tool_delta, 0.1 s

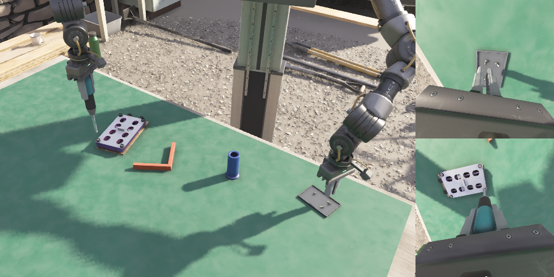R -386 687 1086, 0 100 0, -29 0 -96, 33. L 398 873 829, 1 100 0, -86 1 -51, 8. Base. Camera 926, 1 63 78, 100 -2 0

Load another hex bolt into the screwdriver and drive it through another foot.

R500500499500500500467 L500500520500500498501 B500500500
